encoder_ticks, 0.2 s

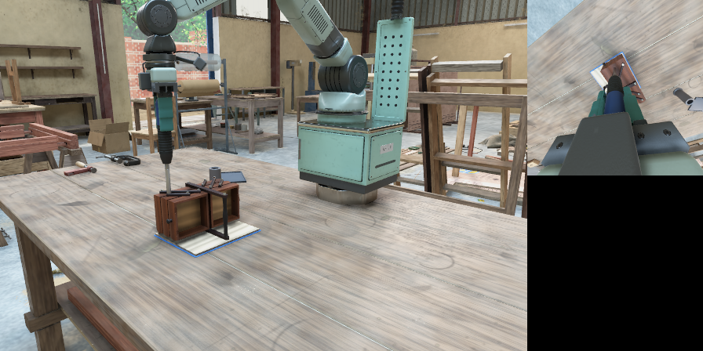R joints -1 44 -15 74 12 63 3, 579 -109 278, 0 0 -100, -32 -95 -1, 31. Camera 1030 668 389, -68 -69 -26, -71 70 -1
2040,2554,1879,2889,2179,2766,2087,31

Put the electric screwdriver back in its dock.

2040,2551,1879,2888,2179,2769,2087,0
